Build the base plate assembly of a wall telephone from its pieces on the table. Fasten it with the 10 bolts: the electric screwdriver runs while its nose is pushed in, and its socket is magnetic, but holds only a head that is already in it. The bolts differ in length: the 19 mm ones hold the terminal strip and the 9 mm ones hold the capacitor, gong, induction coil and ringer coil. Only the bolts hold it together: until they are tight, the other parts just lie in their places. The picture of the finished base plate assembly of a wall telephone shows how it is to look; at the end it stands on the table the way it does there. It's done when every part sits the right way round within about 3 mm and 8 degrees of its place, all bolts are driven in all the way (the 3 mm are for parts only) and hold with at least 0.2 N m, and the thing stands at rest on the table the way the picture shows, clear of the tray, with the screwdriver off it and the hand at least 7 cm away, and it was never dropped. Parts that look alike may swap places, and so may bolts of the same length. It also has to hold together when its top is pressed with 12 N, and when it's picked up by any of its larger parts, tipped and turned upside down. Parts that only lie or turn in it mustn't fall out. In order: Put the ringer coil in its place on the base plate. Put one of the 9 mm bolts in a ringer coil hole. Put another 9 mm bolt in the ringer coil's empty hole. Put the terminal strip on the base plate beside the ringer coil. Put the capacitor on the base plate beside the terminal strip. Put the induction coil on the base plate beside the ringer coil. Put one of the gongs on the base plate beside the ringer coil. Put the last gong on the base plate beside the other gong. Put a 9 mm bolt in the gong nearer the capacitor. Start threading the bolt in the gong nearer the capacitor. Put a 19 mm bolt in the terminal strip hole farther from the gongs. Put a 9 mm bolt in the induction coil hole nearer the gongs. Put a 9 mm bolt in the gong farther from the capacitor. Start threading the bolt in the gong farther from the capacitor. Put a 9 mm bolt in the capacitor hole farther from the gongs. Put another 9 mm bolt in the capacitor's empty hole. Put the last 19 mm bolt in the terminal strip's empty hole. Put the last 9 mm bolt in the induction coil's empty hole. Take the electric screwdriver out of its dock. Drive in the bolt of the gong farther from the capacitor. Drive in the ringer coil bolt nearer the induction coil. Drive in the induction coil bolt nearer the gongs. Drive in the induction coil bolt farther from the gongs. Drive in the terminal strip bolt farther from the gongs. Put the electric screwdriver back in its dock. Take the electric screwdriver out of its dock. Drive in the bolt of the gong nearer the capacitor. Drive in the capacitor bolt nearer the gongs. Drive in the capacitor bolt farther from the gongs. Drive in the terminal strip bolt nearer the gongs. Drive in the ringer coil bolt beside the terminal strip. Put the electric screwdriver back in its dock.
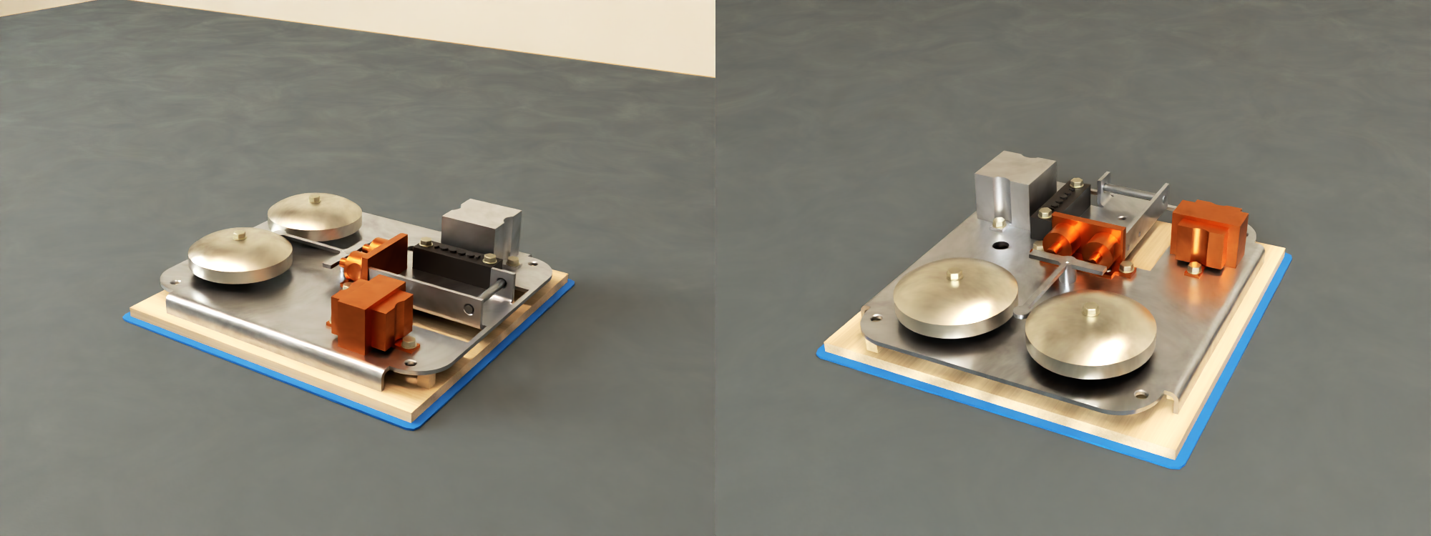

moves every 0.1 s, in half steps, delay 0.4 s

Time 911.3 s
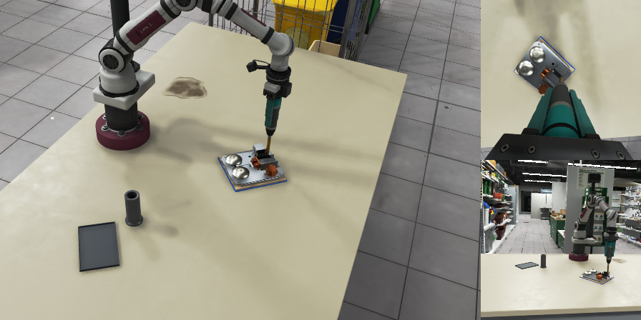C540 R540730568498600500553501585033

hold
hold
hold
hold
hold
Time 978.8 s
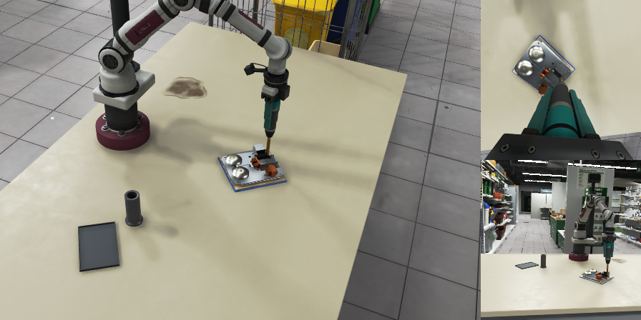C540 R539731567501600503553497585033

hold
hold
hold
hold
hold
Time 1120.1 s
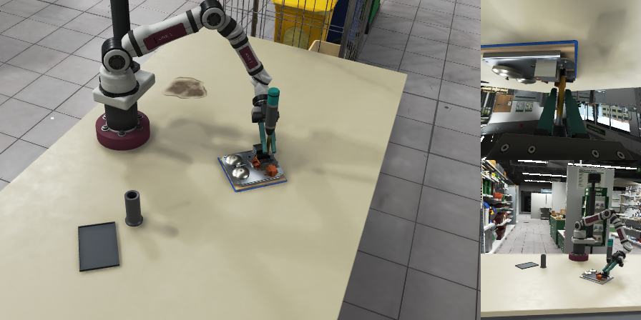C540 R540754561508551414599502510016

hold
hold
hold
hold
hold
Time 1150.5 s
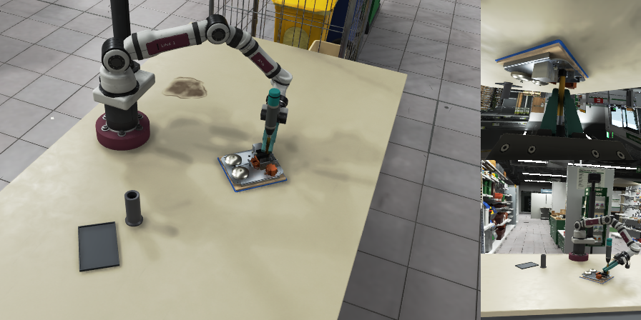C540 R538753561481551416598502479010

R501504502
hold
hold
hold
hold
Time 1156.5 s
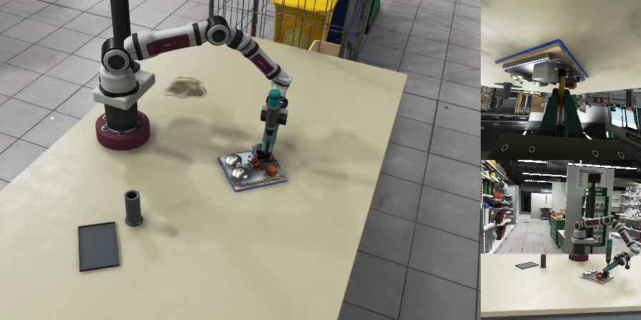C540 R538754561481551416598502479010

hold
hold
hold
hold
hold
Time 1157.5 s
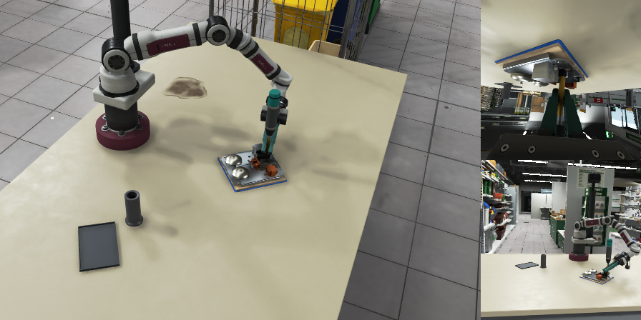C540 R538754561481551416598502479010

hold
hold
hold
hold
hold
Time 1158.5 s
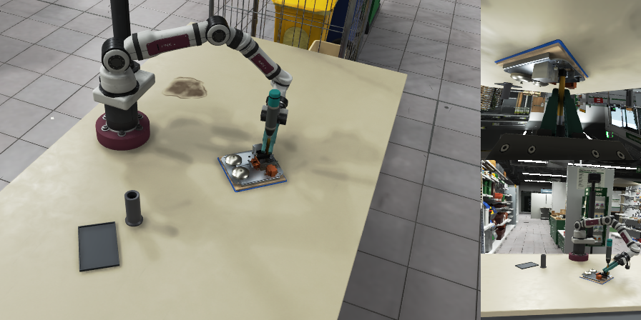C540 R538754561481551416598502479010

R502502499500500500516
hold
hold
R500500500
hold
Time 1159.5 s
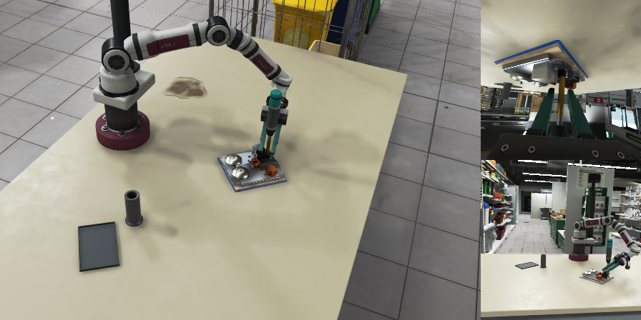C540 R538754561481551416598502479026

R505484522
R507484525
R506484528
R504486524
R503490516
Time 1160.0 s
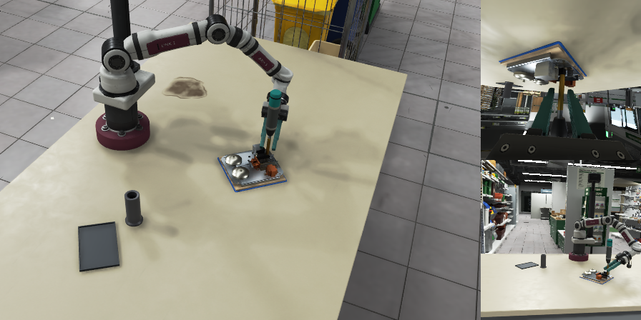C540 R539751565481551416598502479026

hold
R501498502
hold
R500500500
hold
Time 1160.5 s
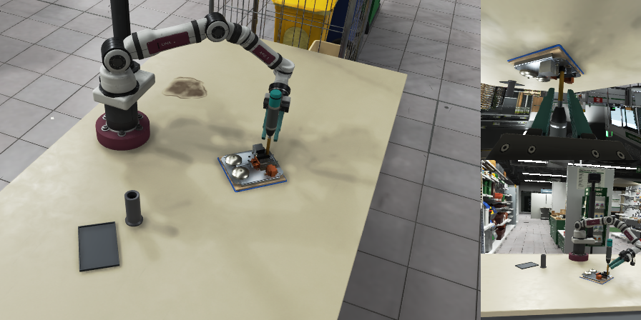C540 R540748571481551416598502479026

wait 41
R501496506
R505490517
R507476525
R506456524
R506436519503498503500
R507422516513492510500
R506420513520488515534
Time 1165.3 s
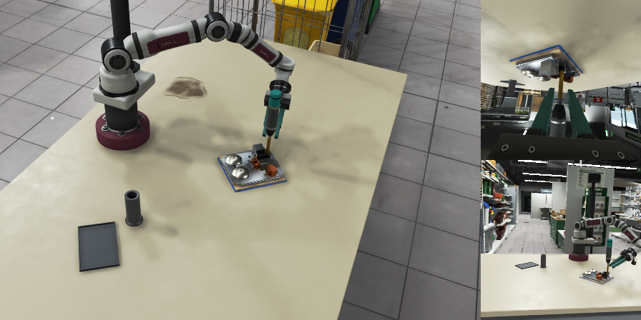C540 R541746573481551416598502479026

R507426510523484518500
R506434508524482520500
R502438505525480517500
R500440504527480516500
R502444504527480516500
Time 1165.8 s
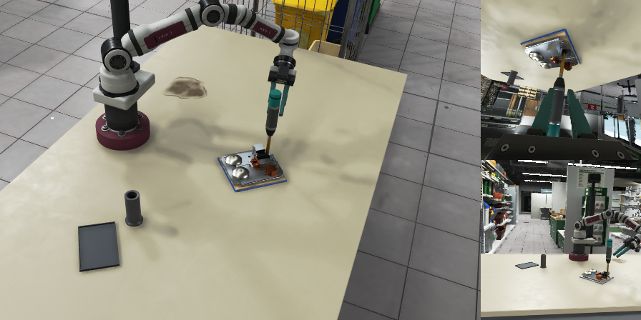C540 R543727578483559421599511487027

R503448503526480515500
R502452499525480513500
R500450496527480512500
R500450491529480511500
R501454487529480511500
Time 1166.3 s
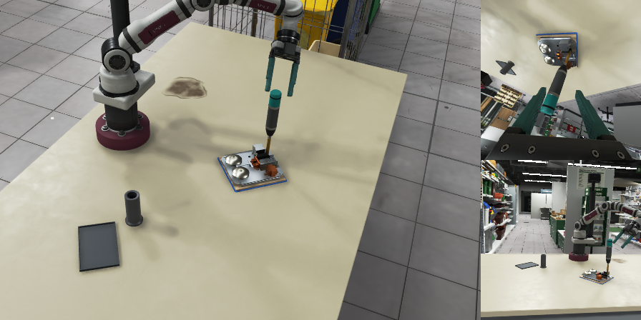C540 R544711580487575435595527512060

R499458478529480511500
R499462472528480509500
R500462470527478508500
R496464471528476503500
R493470475527474501500
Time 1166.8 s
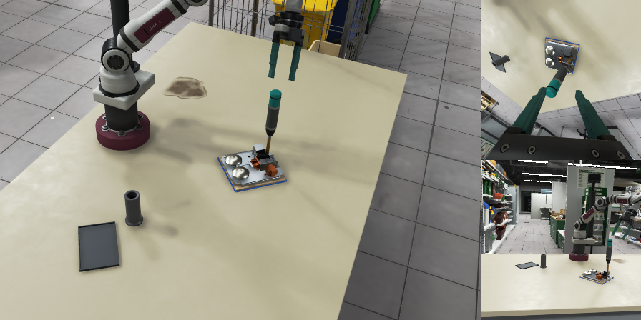C540 R544697578489589456587530539060

R492476477525474502500
R493482479524474500500
R492490482525474498500
R489498485525472498500
R488514488521476497500
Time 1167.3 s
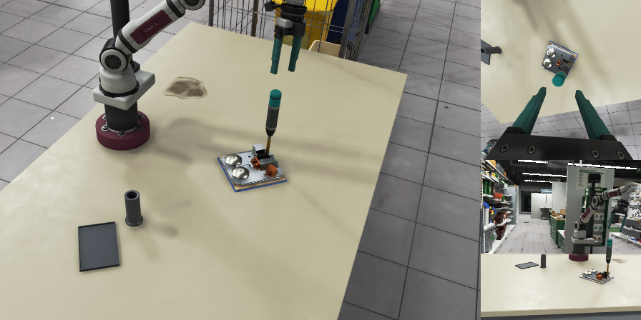C540 R543688570492597479574520564060

R492534492514482498500
R497546497510488498500
R498544501
R498538501
R498530501
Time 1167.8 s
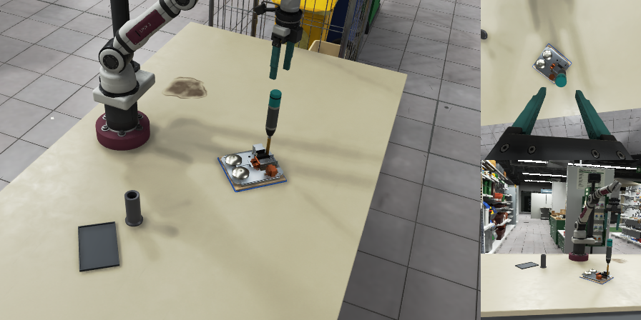C540 R541687566497600498558503582060

R501518502
R501508502
hold
hold
hold
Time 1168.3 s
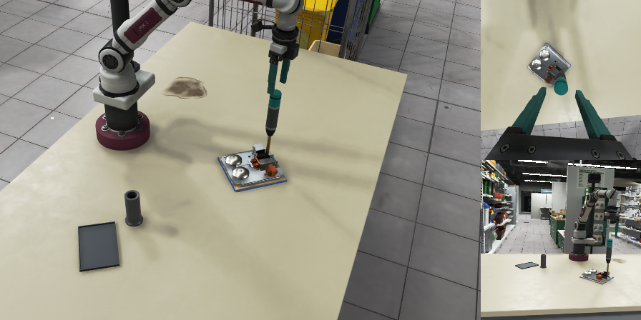C540 R540699566498600503553499585060

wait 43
R500506500
R500520500
R500538500
R498554501
R499564503
R499566503
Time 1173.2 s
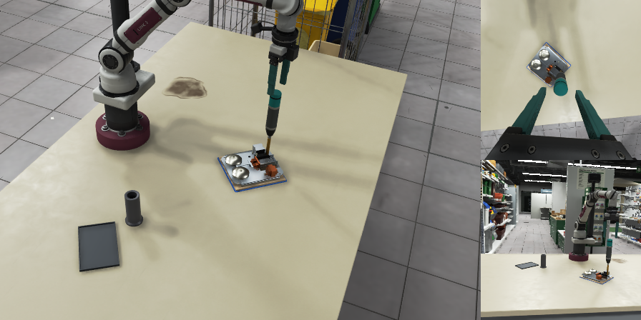C540 R540700566498600502553499585060

R497564503
R497558503
R499550503
R499542503
R499530503
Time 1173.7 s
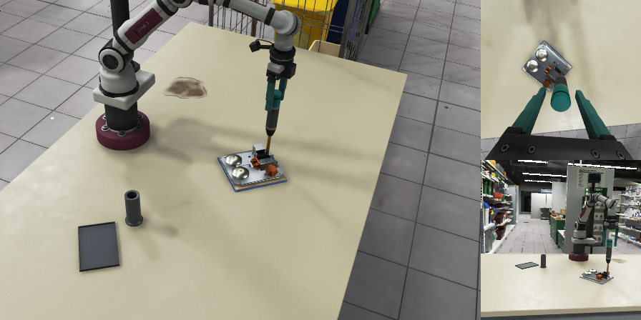C540 R540715567497600502553499585060

R500518500
R502510499
hold
hold
R500500500
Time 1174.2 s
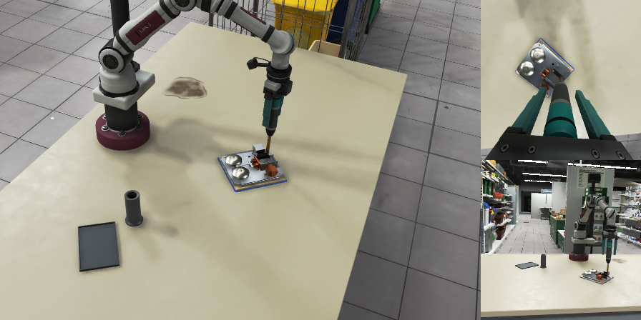C540 R539728567497600503553499585060

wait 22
R500500500500500500460
R500500500500500500460
R500500500500500500460
R500500500500500500460
R500500500500500500465
hold
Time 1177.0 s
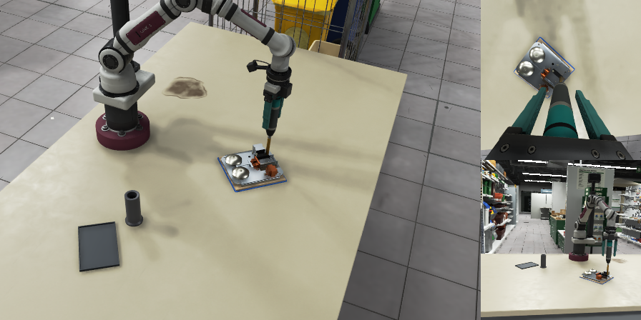C540 R540729567498600502553499585060

hold
hold
hold
hold
hold
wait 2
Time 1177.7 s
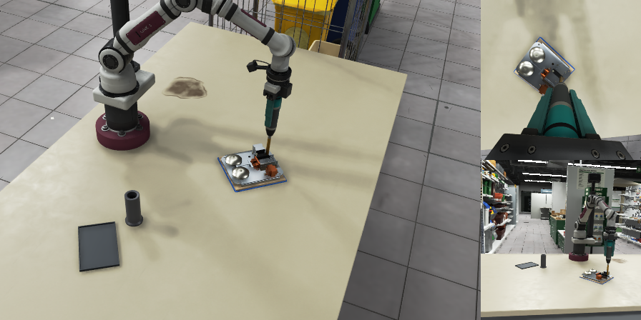C540 R540729567498600502553499585033

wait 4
R499502498501500497500
R497502499
R497500499498500496500
hold
R499502498499500498500
hold
R500500500499500498500
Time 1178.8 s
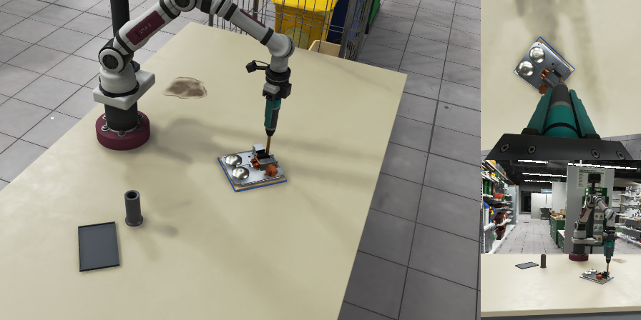C540 R539730567498600503553499585033

hold
hold
hold
hold
hold
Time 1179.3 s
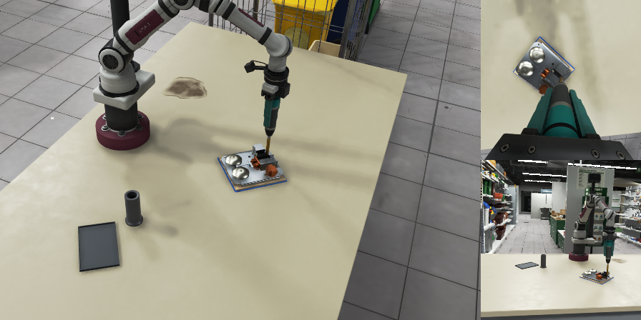C540 R539729567500600502553498585033

hold
hold
hold
hold
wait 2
R501500497501500497500
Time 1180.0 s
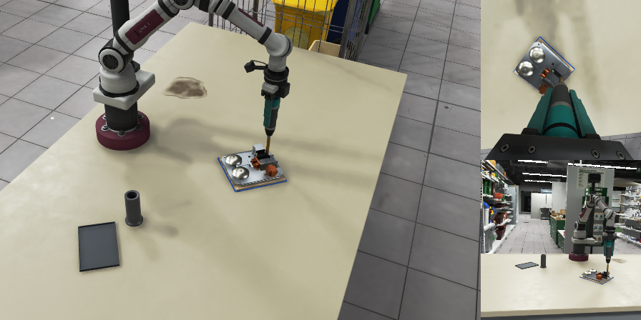C540 R539730567500600502553498585033

hold
R500500500
R500500500
hold
hold
hold
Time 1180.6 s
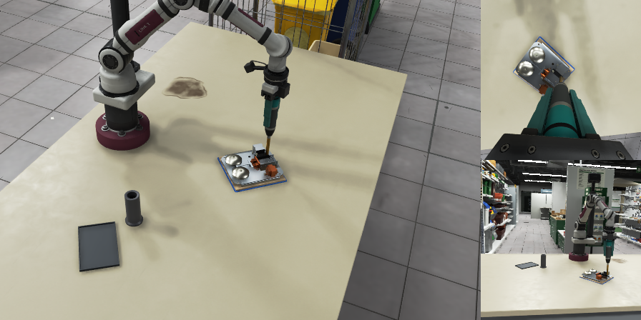C540 R539730567500600503553498585033

hold
hold
hold
hold
hold
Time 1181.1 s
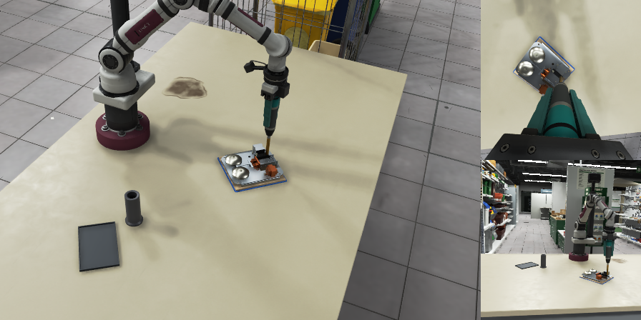C540 R539730567500600503553498585033

hold
hold
hold
hold
hold
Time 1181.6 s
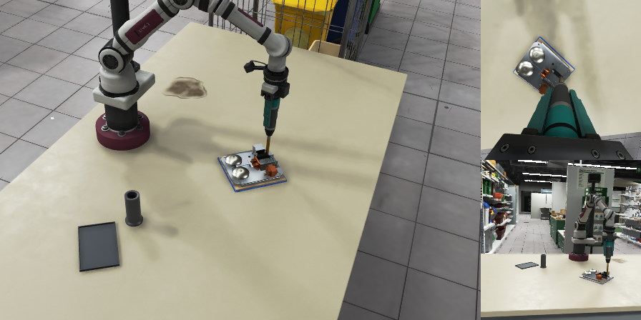C540 R539730567500600503553498585033

hold
hold
hold
hold
hold
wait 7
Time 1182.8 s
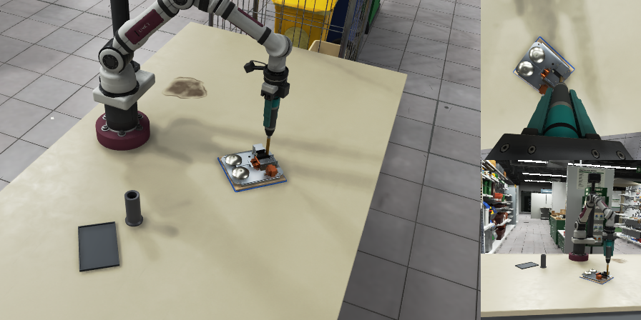C540 R539730567500600503553498585033

hold
hold
hold
hold
hold
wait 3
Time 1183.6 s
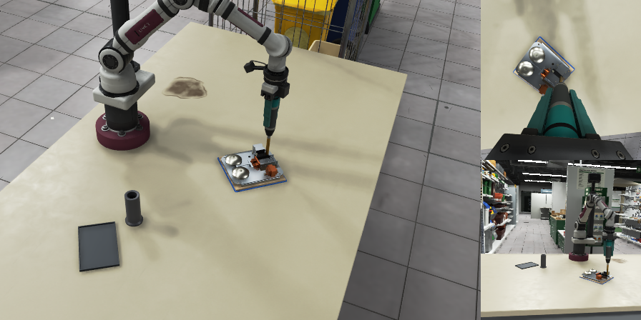C540 R539730567500600503553498585033

hold
hold
hold
hold
hold
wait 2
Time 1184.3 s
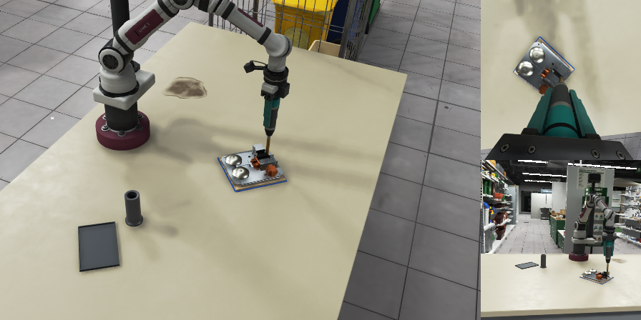C540 R539730567500600503553498585033

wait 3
R502500499502500499500
R502502499
hold
hold
R500502500502500499500
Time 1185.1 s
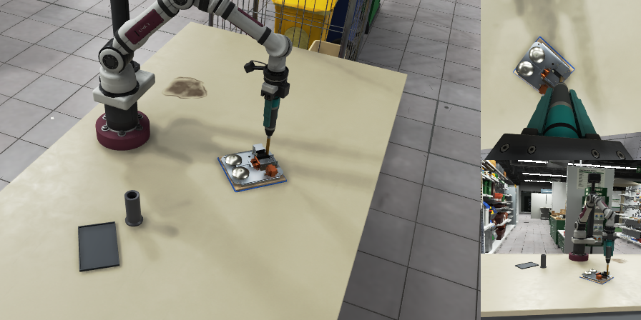C540 R539730567500600503553498585033

hold
hold
hold
hold
hold
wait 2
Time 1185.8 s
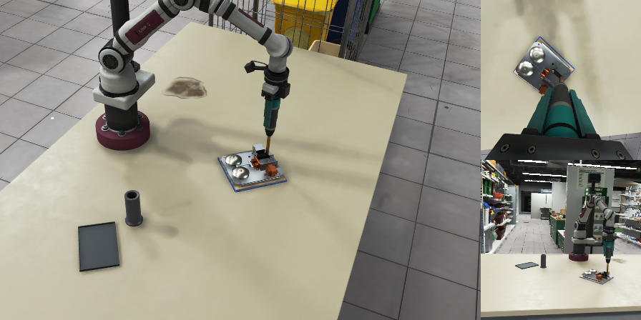C540 R539730567500600503553498585033

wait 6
R500502500504500498500
hold
hold
R501500502504500498500
hold
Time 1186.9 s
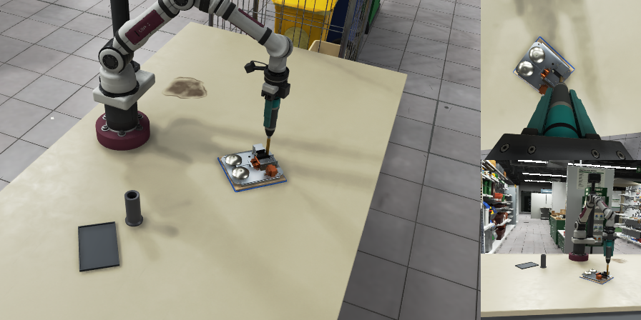C540 R539730567500600503553498585033

R501502502505500498500
hold
hold
hold
hold
